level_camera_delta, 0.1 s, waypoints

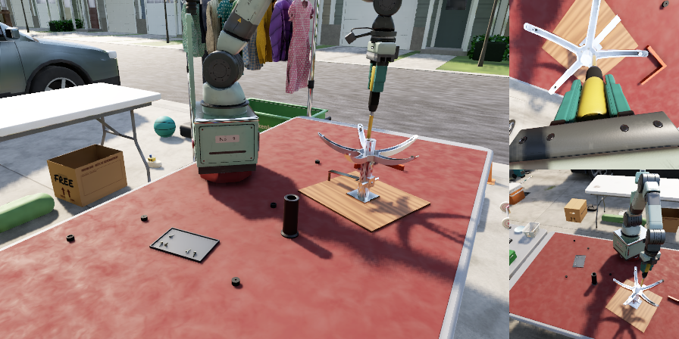R 354 195 1073, -1 100 -1, -2 1 100, 34. Camera 548, 0 40 92, 100 -1 0

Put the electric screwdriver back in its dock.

R470470470500500499466
